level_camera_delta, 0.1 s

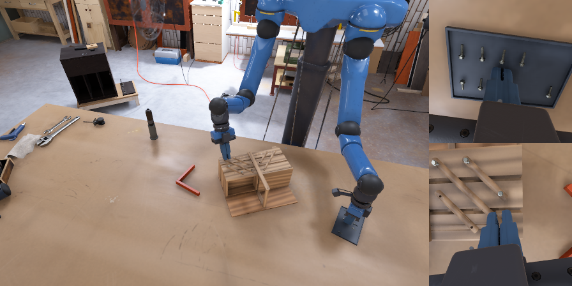R 43 792 800, 15 90 -40, -93 0 -37, 6. L 533 933 570, 0 100 0, -61 0 -79, 2. Base. Camera 948, -1 67 75, 100 1 0

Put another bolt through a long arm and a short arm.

R500498501500500500494 L500486500500500500498
